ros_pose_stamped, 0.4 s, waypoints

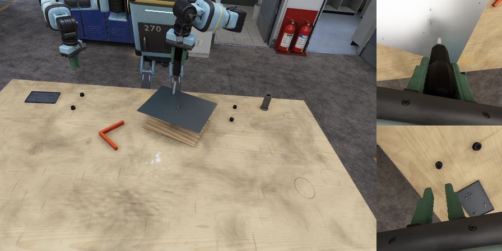R 400 -405 176, 0 0 -100, 95 -31 0, 20. L 551 96 329, -6 -5 -100, -31 -95 7, 33. Base. Camera 1556 76 837, -75 7 -65, 2 100 10
right_pose: {position: {x: 0.4002, y: -0.4053, z: 0.1761}, orientation: {x: -0.810, y: -0.586, z: 0.001, w: 0.000}}
right_gripper: {position: 0.0204}
left_pose: {position: {x: 0.5507, y: 0.0964, z: 0.3292}, orientation: {x: 0.986, y: -0.160, z: -0.026, w: 0.030}}
left_gripper: {position: 0.0333}
base: {forward: 0.0000, left: 0.0000, turn_left: 0.000}

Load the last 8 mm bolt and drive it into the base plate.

right_pose: {position: {x: 0.4007, y: -0.4054, z: 0.1771}, orientation: {x: -0.810, y: -0.586, z: 0.000, w: -0.001}}
left_pose: {position: {x: 0.5551, y: 0.1332, z: 0.3183}, orientation: {x: 0.975, y: -0.221, z: -0.005, w: 0.002}}
left_gripper: {position: 0.0000}
base: {forward: 0.0000, left: 0.0002, turn_left: 0.000}
